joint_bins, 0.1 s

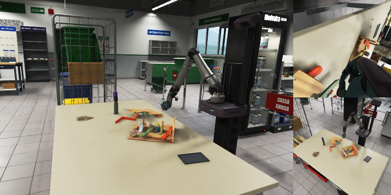R joints 61 39 -1 115 -109 -54 -57, 402 -283 92, 81 -27 -52, 6 92 -38, 0, tips 18 41 105, 20 53 107, 7 45 65, -10 42 57, -22 41 52. Torso joints 643. Base. Camera 1198 1263 573, -38 -90 -22, -92 38 3

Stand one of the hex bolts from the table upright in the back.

128 132 126 121 122 123 136 0 128 128 128 128 128 128 128 128 128 128 128 128 128 128 128 128 128 128 128
